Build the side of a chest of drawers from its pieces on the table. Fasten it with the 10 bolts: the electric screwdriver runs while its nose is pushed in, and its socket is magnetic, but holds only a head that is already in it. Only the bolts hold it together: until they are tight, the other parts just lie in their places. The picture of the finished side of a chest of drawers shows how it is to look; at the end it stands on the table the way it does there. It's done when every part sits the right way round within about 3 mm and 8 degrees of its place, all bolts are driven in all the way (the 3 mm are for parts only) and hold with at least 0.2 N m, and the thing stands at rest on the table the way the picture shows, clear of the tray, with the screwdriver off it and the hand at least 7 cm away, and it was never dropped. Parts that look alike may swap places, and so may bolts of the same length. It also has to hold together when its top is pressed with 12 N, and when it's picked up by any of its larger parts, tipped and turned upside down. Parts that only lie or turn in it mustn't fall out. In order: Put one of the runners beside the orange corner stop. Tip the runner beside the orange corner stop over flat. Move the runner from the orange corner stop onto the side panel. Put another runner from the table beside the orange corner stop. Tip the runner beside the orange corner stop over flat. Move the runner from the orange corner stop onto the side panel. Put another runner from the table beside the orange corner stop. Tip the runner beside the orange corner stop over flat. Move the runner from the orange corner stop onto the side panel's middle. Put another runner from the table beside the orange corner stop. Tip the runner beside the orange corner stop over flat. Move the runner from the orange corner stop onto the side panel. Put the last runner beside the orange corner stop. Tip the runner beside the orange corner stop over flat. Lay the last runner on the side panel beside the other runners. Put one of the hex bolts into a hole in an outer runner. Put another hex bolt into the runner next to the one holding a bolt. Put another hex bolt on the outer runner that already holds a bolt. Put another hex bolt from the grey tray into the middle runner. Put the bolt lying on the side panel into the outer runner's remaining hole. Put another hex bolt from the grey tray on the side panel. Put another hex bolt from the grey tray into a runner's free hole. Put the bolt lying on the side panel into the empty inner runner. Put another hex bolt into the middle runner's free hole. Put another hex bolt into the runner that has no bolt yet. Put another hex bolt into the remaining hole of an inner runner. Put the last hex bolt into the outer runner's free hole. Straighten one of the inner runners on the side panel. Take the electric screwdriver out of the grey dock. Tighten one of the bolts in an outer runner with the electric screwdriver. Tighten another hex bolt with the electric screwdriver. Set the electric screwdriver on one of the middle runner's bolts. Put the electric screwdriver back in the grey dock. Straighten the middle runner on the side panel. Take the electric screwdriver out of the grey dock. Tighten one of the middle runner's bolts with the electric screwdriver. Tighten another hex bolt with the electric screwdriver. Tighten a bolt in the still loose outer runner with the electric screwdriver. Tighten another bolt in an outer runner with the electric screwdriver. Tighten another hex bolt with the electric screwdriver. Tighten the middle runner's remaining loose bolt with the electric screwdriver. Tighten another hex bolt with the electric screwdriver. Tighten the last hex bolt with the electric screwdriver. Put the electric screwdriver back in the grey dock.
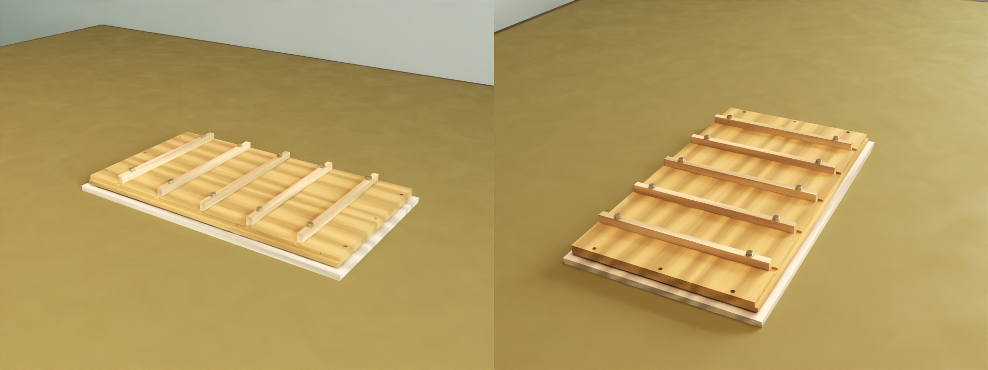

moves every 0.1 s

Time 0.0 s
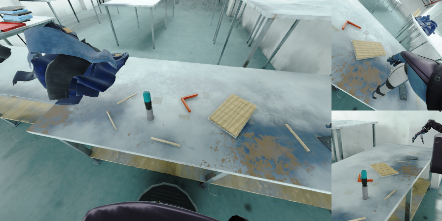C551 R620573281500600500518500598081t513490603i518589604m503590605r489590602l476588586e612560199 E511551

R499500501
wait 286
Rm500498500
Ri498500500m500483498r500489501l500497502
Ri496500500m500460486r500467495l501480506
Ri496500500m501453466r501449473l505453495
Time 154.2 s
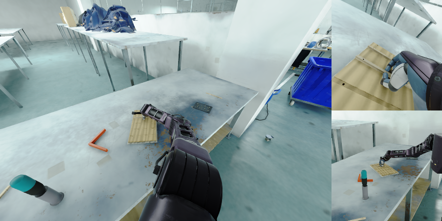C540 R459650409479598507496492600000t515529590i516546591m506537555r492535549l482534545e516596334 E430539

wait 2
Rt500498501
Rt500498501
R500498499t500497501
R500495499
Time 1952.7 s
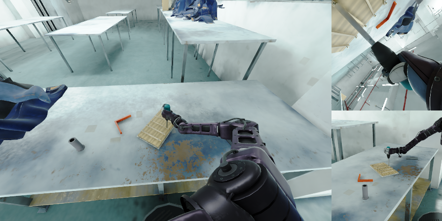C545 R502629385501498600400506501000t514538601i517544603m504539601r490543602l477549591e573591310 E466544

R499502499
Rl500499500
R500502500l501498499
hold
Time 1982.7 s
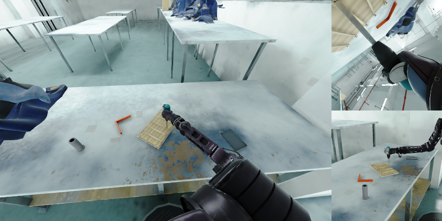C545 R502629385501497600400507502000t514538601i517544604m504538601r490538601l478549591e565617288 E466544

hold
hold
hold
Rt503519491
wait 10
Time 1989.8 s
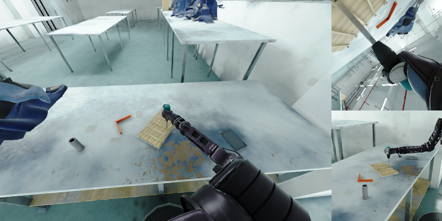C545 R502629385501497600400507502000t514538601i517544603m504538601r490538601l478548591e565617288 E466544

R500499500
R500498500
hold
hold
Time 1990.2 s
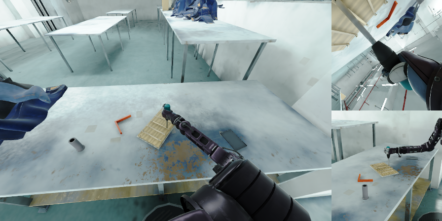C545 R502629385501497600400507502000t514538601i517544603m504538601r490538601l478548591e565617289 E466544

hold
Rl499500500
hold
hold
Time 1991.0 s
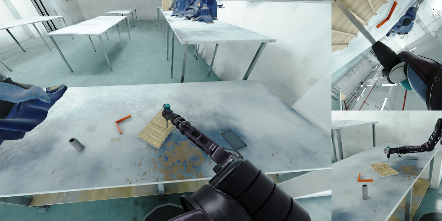C545 R502629385501497600400507502000t514538601i517544603m504538601r490538601l477549591e565617289 E466544

hold
hold
hold
Rt502519491
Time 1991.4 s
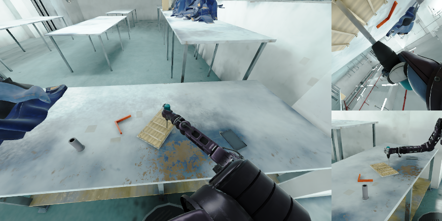C545 R502629385501497600400507502000t514538601i517544603m504538601r490538601l477549591e565617289 E466544

hold
hold
hold
hold
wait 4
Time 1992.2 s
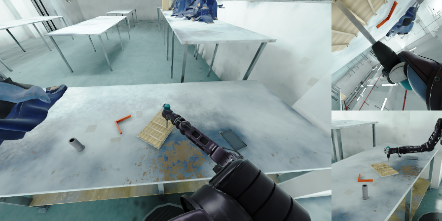C545 R502629385501497600400507502000t514538601i517544603m504538601r490538601l477549591e565617289 E466544

hold
Rr500500501
hold
Rr500501500l501499500
Rr500501500
hold
Rr501498499
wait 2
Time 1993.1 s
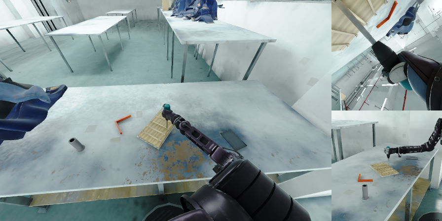C545 R502629385501497600400507502000t514538601i517544603m504538601r491538601l478549591e565617289 E466544

hold
Rr499500500
hold
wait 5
Rr501500500
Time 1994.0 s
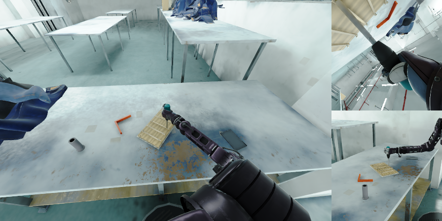C545 R502629385501497600400507502000t514538601i517544603m504538601r490539601l477549591e565617289 E466544

hold
hold
Rr500499500
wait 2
Rt503519491
Rr500501500
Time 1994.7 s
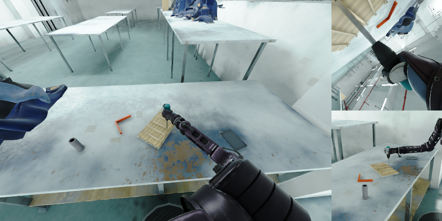C545 R502629385501497600400507502000t514538601i517544603m504538601r490539601l478549591e565617289 E466544

hold
Rr500499500
Rr500498499
hold
Rr500500499
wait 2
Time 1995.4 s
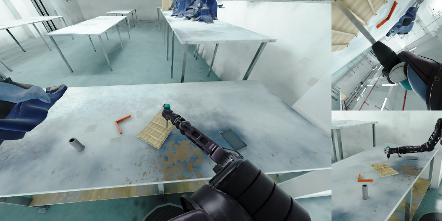C545 R502629385501497600400507502000t514538601i517544603m504538601r490538600l478549591e565617289 E466544

hold
hold
hold
hold
Rl501498499
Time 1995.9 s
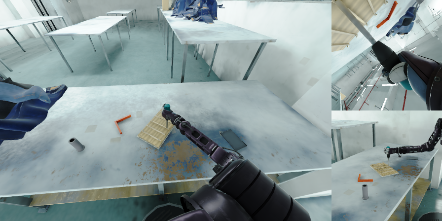C545 R502629385501497600400507502000t514538601i517544603m504538601r490539600l478549591e565617289 E466544

hold
hold
Rl501500500
hold
hold
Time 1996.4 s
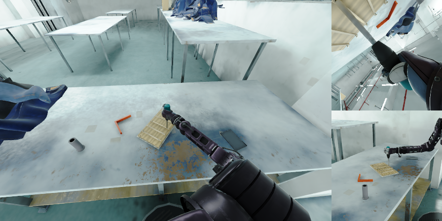C545 R502629385501497600400507502000t514538601i517544603m504538601r490539600l478548590e565617289 E466544

hold
hold
hold
Rl499500500
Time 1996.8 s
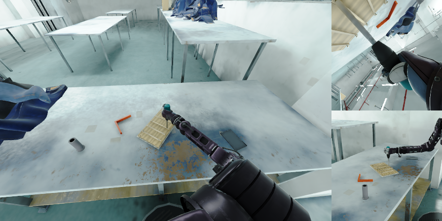C545 R502629385501497600400507502000t514538601i517544603m504538601r490539600l478548590e565617289 E466544

hold
hold
Rl501499500
hold
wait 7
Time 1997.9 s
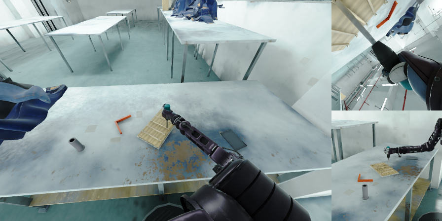C545 R502629385501497600400507502000t514538601i517544603m504538601r490539600l478549591e565617289 E466544

hold
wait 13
Rl500499500
hold
hold
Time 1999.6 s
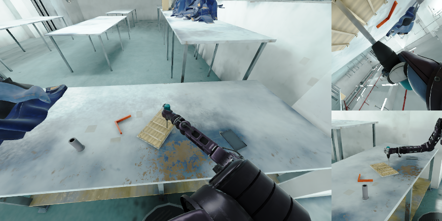C545 R502629385501497600400507502000t514538601i517544603m504538601r490539600l477549591e565617289 E466544

hold
hold
hold
hold
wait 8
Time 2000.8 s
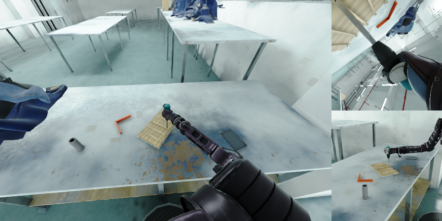C545 R502629385501497600400507502000t514538601i517544603m504538601r490539600l477549591e565617289 E466544

hold
hold
hold
Rl501498499
hold
Rl501499500
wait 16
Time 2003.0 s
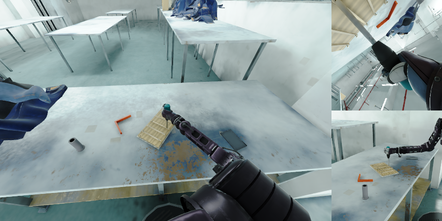C545 R502629385501497600400507502000t514538601i517544603m504538601r490539600l478548591e565617289 E466544

hold
hold
R500499500
R500499501
R500499501
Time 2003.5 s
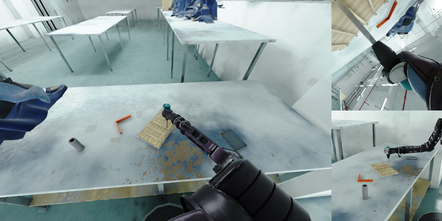C545 R503629386501497600400507502000t514538601i517544603m504538601r490539600l478548591e565617289 E466544

R500499501l500499500
hold
hold
R500499499
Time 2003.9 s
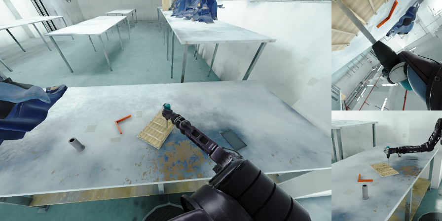C545 R503629386501497600400507502000t514538601i517544603m504538601r490539600l477548591e564617289 E466544

Rl501498499
hold
hold
hold
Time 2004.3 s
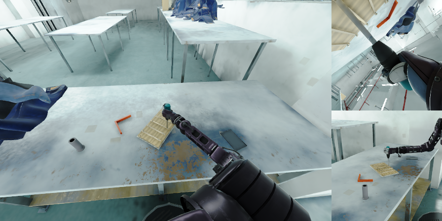C545 R503629386501497600400507502000t514538601i517544603m504538601r490539600l478547590e565617289 E466544

Rl500500501
hold
Rl500499500
hold
Rl501498499
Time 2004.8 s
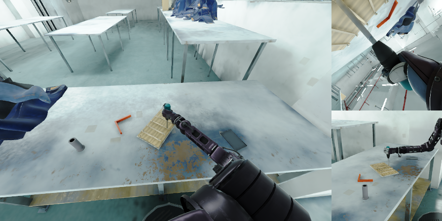C545 R503629386501497600400507502000t514538601i517544603m504538601r490539600l477548591e565617289 E466544

hold
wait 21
Rt504519491
hold
hold
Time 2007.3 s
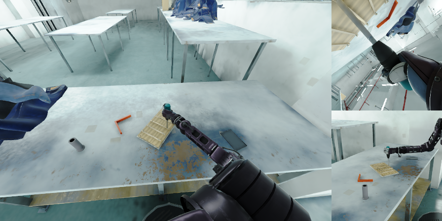C545 R503629386501497600400507502000t515538601i517544604m504538601r490539600l478547590e565617289 E466544

Rt503519491
hold
hold
hold
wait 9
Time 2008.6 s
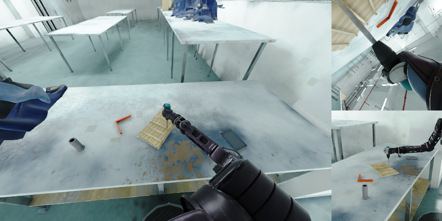C545 R503629386501497600400507502000t515538601i517544604m504538601r490539600l478547590e565617289 E466544

Rl500500501
hold
Rl500499500
Rl501497499
hold
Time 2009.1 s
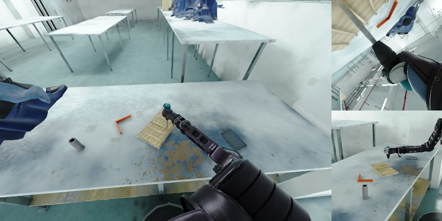C545 R503629386501497600400507502000t515538601i517544604m504538601r490539600l477548591e565617289 E466544

Rl501498499
hold
Rl500499500
hold
Rt502519491
Rl501499500
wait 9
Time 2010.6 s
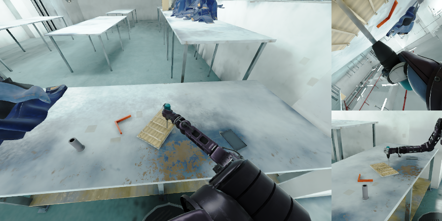C545 R503629386501497600400507502000t514538601i517544604m504538601r490539600l477548591e565617289 E466544

hold
hold
hold
hold
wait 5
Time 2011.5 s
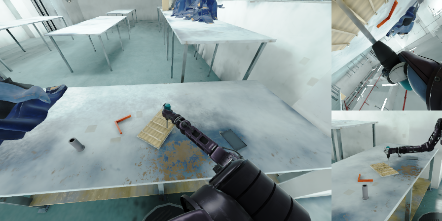C545 R503629386501497600400507502000t514538601i517544604m504538601r490539600l477548591e565617289 E466544

hold
Rl501498499
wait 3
Rl501500500
hold
hold
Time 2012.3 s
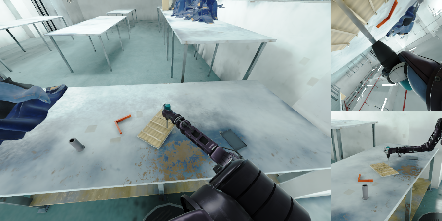C545 R503629386501497600400507502000t514538601i517544604m504538601r490539600l478548590e564617289 E466544

Rl499500500
hold
hold
Rl501499500
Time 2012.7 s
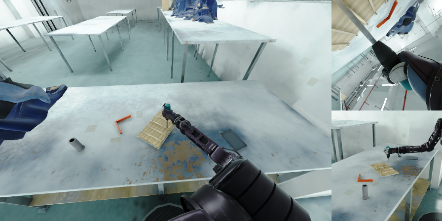C545 R503629386501497600400507502000t514538601i517544604m504538601r490539600l477548591e564617289 E466544

hold
hold
hold
hold
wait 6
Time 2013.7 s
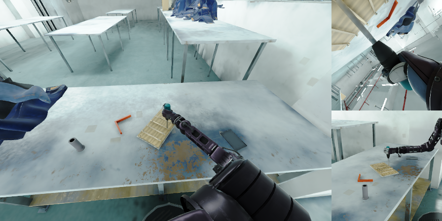C545 R503629386501497600400507502000t514538601i517544604m504538601r490539600l478548591e564617289 E466544

hold
R500499500
hold
R500498501
R499498501
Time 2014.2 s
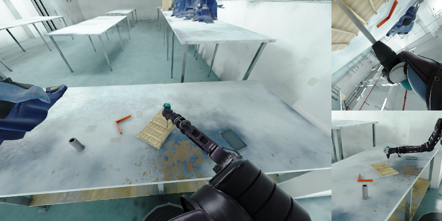C545 R503629387501497600400507501000t514538601i517544604m504538601r490539600l478548591e564617289 E466544

R499499501
R500499501
R500499500
hold
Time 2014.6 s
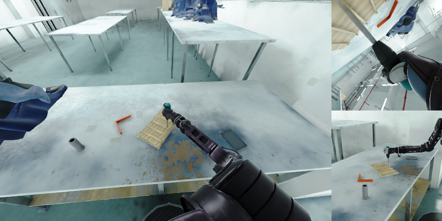C545 R503629387501497600400507501000t514538601i517544604m504538601r490539600l478548591e564617289 E466544

hold
hold
hold
Rt503519491
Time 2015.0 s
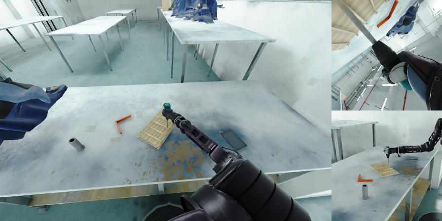C545 R503629387501497600400507502000t514538601i517544604m504538601r490539600l478548591e564617289 E466544

hold
hold
hold
hold
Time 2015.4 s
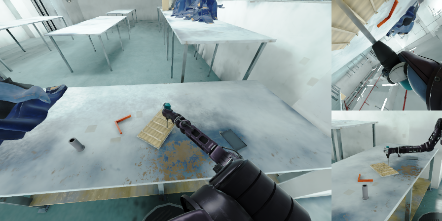C545 R503629387501497600400507502000t514538601i517544604m504538601r490539600l478548591e564617289 E466544

hold
hold
hold
hold
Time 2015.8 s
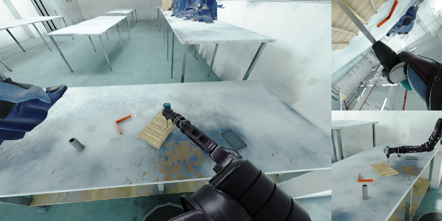C545 R503629387501497600400507502000t514538601i517544604m504538601r490539600l478548591e564617289 E466544

hold
hold
hold
hold
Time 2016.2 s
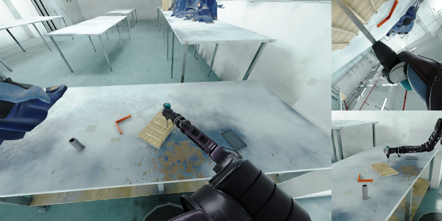C545 R503629387501497600400507502000t514538601i517544604m504538601r490539600l478548591e564617289 E466544

hold
hold
hold
hold
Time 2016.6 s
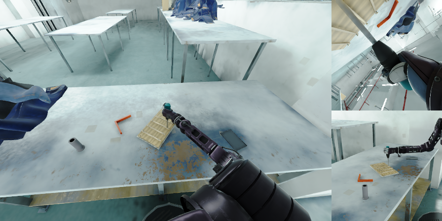C545 R503629387501497600400507501000t514538601i517544604m504538601r490539600l478548591e564617289 E466544

hold
hold
hold
Rl500499500
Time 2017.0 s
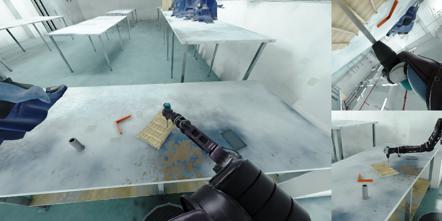C545 R503629387501497600400507502000t514538601i517544604m504538601r490539600l478548591e564617289 E466544

hold
hold
hold
hold
hold
hold
Rl501498499
hold
hold
Rl501500500
hold
Rl500500501
hold
Rl500499500
Rl500498499
hold
hold
hold
hold
Rl501499500
hold
hold
hold
hold
hold
hold
hold
hold
hold
hold
hold
hold
Rl500499500
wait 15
Rl501498499
hold
hold
Rl501500500
hold
hold
hold
Rl500501500
